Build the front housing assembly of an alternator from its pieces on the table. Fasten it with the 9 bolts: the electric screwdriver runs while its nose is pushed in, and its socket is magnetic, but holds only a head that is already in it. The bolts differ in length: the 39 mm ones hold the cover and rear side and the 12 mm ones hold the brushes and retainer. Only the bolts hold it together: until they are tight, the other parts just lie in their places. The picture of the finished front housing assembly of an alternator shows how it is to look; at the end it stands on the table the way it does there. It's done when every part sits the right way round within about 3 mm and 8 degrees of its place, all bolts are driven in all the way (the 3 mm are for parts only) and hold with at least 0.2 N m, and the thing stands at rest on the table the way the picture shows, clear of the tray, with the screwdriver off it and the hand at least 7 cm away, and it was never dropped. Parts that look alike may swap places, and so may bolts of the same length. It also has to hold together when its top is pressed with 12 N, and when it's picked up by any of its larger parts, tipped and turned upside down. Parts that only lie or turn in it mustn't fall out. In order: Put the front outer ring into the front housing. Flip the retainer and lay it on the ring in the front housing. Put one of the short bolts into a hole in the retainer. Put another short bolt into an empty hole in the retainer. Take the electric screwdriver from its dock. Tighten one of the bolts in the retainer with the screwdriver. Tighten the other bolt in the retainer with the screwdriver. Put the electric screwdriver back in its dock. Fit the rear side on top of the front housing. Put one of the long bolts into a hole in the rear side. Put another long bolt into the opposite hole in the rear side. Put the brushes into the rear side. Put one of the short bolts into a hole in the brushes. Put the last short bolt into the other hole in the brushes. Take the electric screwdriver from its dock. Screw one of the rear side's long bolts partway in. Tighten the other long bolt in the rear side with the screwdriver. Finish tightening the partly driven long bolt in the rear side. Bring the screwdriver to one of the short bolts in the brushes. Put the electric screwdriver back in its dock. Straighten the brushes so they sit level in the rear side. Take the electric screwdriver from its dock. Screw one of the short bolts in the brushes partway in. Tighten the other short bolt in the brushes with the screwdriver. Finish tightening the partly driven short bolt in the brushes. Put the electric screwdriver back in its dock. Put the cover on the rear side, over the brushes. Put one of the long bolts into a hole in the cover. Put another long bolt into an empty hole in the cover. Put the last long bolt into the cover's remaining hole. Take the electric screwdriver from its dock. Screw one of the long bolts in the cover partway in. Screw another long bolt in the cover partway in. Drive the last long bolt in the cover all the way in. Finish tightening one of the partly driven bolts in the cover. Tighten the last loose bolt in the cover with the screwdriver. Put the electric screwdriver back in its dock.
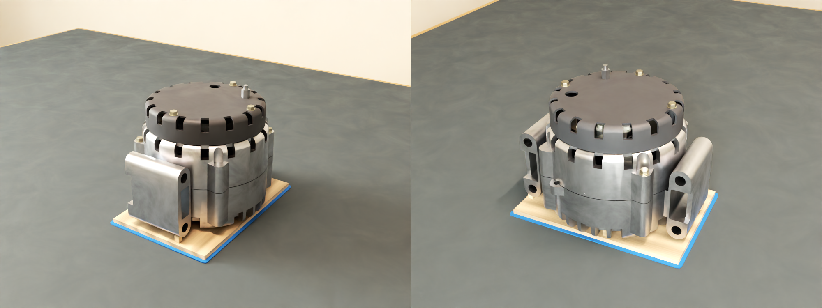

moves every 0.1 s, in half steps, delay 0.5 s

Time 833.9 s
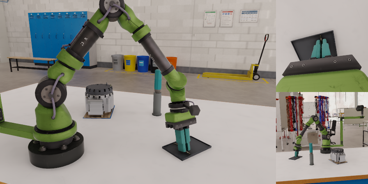C516 R542594410514597478415500448009e481481421

R502508502
hold
R500502500500498500500
hold
hold
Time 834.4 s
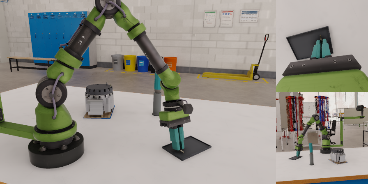C516 R537595412514597478415500448009e479480422

R500502500500500500514
R500502500500500500507
hold
hold
hold
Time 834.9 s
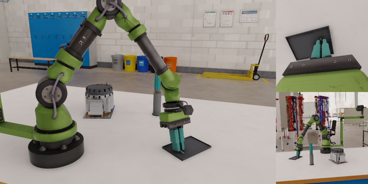C516 R538596412514597478415500447009e480480423

hold
hold
hold
hold
hold
hold
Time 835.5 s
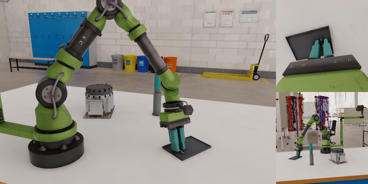C516 R537596412514597478415500447016e480480423

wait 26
R500498500500500500517
R500484500
R500468500497500497500
R500452500489500493500
R500442502482500490500
R500442500476500486500
R500450498471500483500
R500460500470500481500
R500472502470502481500
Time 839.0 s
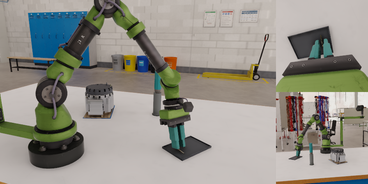C516 R537592412515596477415500447016e477479422

R500482502470502481500
R500492500468500480500
R500504502468500480500
R499514504470500481500
R497528503471500483500
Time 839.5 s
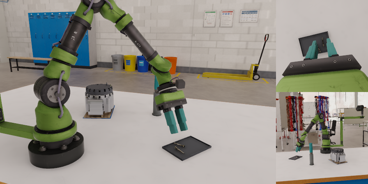C516 R537578412527586456415500447033e466475429

R497536503475500484500
R498536502480500487500
R498532502486500491500
hold
R500506500
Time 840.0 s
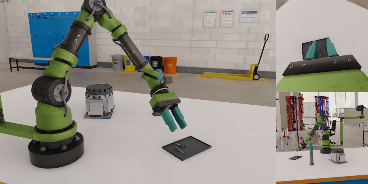C516 R537577413541563434415500447033e464481446

hold
hold
hold
hold
hold
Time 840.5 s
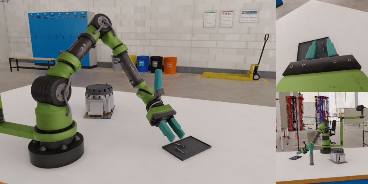C516 R537585413547547425415500447033e466494461

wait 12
R500508500500498500482
R502524500500496500500
R502534500
R502530500500498500500
R500524500
R500516500
R500510500
R500504500
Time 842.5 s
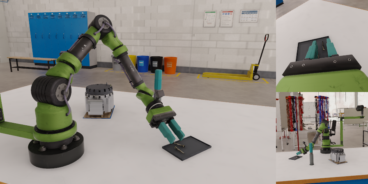C516 R537588413548547426416500446029e466496462

hold
R500502500500500500486
hold
hold
hold
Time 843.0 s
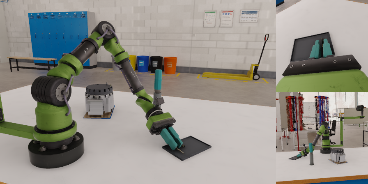C516 R537593413548547426416500445015e468501464

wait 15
R498500500
R495484503502500502500
R490466508503500503500
R476464523511500507500
R461470538518500512500
R447470552525502516500
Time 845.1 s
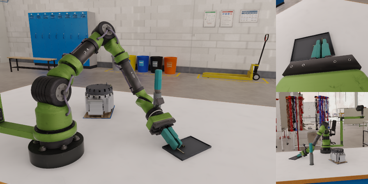C516 R537593413548547426416500445009e468501465

R438470558529502519500
R435472561528502521500
R432472563528502521500
R434472565530502519500
R433472567530502519500
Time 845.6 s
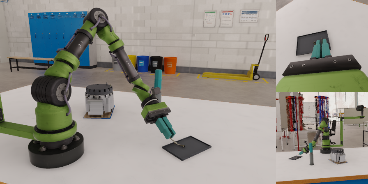C516 R530586419545557432416500445009e463490457

R432472564530502521500
R432470564532502522500
R432470564532502520500
R431472566530502519500
R430472566530502519500
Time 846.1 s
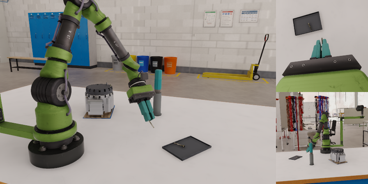C516 R513578436532581451416501446009e453473438

R430470566530502519500
R431468568530502519500
R433466569530502519500
R433466569532502520500
R433464569532502520500
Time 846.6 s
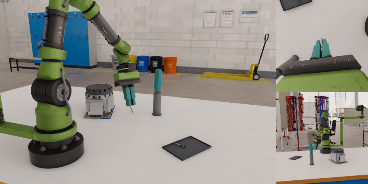C516 R494569454515596476415501447009e445467422

R435464569530502519500
R435466567530500519500
R437466561530500519500
R443468553527502516500
R456482539520502511500
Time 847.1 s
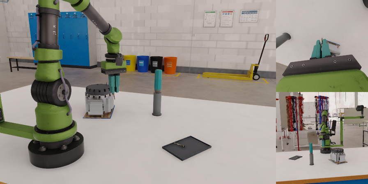C516 R475560472498600505414501449009e440466413

R469496526515500507500
R485500513
hold
hold
hold
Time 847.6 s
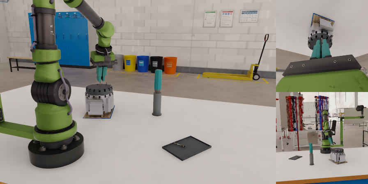C516 R459551489483594531414500450009e438465407

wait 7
R500510500
R498520502
R498520502
R498512500
R498508500
R500506500
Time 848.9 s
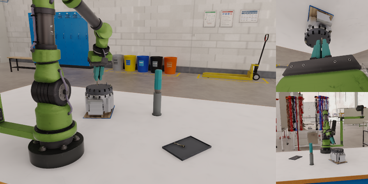C516 R456551491480592535414501450009e438465407

R500506500
R500506500
R500506500
R500506500
hold
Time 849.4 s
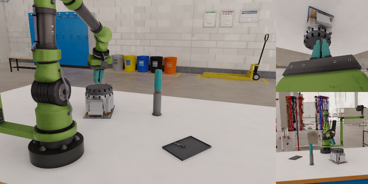C516 R455555491480592535414501450009e438465409

hold
hold
hold
hold
R500502500
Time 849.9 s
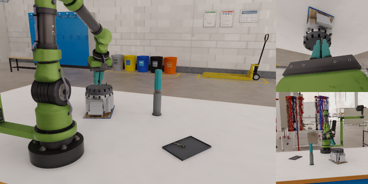C516 R455557491480592535414501450009e439465410

R498506502
R498510502
R500510500
R500510500
R500510502
R500508502
hold
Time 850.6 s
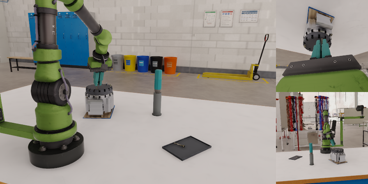C516 R455558491480592535414501450009e439465410

hold
hold
hold
R500500500500500500514
R500500500500500500506
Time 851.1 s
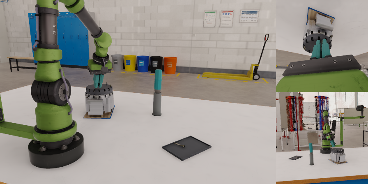C516 R455560491480592535414501450009e439466412

hold
hold
hold
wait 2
R502490500
R502478498500500500526
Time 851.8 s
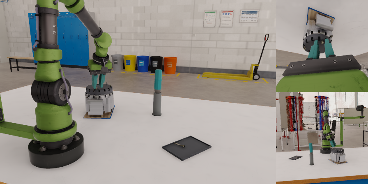C516 R455560491480592535414501450022e439466412

R502470498
R500468500
R498470500
R498472500
R498482500
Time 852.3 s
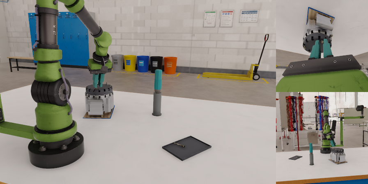C516 R455559492480592535414501450015e439466412

hold
hold
hold
hold
hold
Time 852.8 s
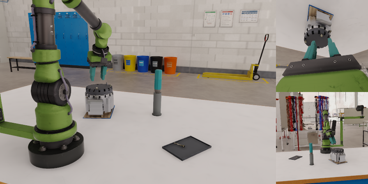C516 R455551491480592535414501450041e438465407

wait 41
R502500500500502502492
R508502500497506503500
R519506498495512505500
R532512495490520508500
R539514492487528511500
R543514491486530515500
R547514492486532515500
R547516490486532515500
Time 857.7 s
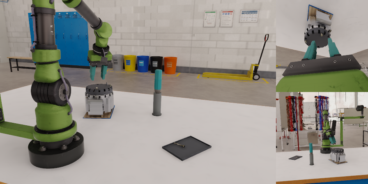C516 R456551491480592534413499451035e438465407

R548516488486532515500
R546516488486532515500
R544518487486532515500
R544518487488532516500
R544516486489532514500
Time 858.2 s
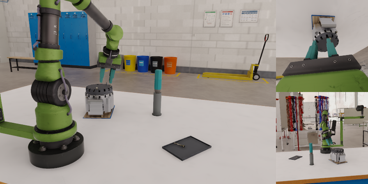C516 R466554489477593529404484475033e441466415

R545516484487532513500
R545516482488532516500
R544516479488532516500
R542514479488532516500
R542514477489532514500
